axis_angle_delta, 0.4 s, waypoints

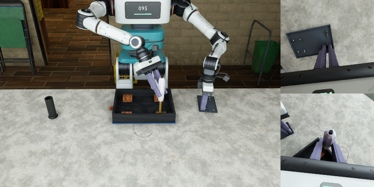R 622 79 171, 48 43 -76, 67 -75 0, 28. L 525 316 16, 0 0 -100, 98 -18 0, 9. Base. Camera 1538 -31 781, -83 1 -56, 1 100 0

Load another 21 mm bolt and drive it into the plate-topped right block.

right position: 0.0 -0.1 -0.9; rotation: -0.14 0.95 -0.29 0.3; gripper: 0.0
left position: 0.0 0.1 -0.1; rotation: 0.03 1.00 -0.01 0.5; gripper: 0.0
base: 0.0 0.0 0.0
